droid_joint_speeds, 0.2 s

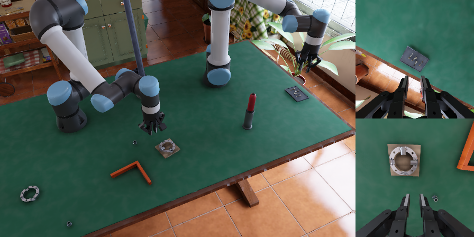R joints 30 8 119 121 88 14, 375 -74 860, -10 -2 -99, 27 -96 -1, 20. L joints -66 -2 118 116 90 -125, 362 766 938, 0 0 -100, -86 -50 0, 26. Camera 1264 -281 1825, -66 25 -71, 38 92 -4

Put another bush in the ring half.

[0.02, -0.20, 0.32, 0.45, 0.10, 0.64, 0.77, 0.00, 0.00, 0.00, 0.00, 0.00, 0.00, 0.70]
